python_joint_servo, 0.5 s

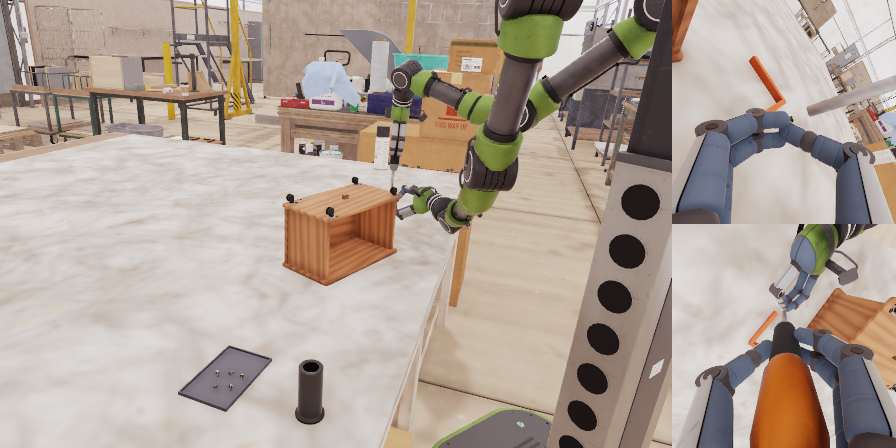R joints -23 40 69 -22 -91 -124, 666 15 247, -14 18 -97, -80 57 21, 19, tips 0 -18 145, 12 19 146, -12 16 146. L joints -35 15 43 -141 -54 -77, 640 36 86, 87 39 -29, 47 -57 67, 0, tips 0 4 129, 12 -4 131, -12 -4 131. Torso joints 689. Base. Camera -490 1005 565, 78 -52 -35, -54 -84 4
right.servo_j([-0.402, 0.693, 1.208, -0.379, -1.588, -2.160])
right.gripper.move(0.019)
right.move_thumb(0.000, -0.018, 0.145)
right.move_index(0.012, 0.019, 0.146)
right.move_middle(-0.012, 0.016, 0.146)
left.servo_j([-0.615, 0.259, 0.751, -2.463, -0.936, -1.349])
left.gripper.move(0.000)
left.move_thumb(0.000, 0.004, 0.129)
left.move_index(0.012, -0.004, 0.131)
left.move_middle(-0.012, -0.004, 0.131)
torso.move(0.689)
base.move(0.000, 0.000, 0.000)

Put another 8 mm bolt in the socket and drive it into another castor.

right.servo_j([-0.400, 0.721, 1.207, -0.378, -1.613, -2.171])
right.gripper.move(0.004)
right.move_thumb(0.000, 0.002, 0.136)
right.move_index(0.012, 0.003, 0.140)
right.move_middle(-0.012, 0.001, 0.140)
left.servo_j([-0.615, 0.258, 0.753, -2.462, -0.935, -1.350])
left.move_thumb(0.000, 0.003, 0.129)
left.move_index(0.012, -0.002, 0.130)
left.move_middle(-0.012, -0.002, 0.130)
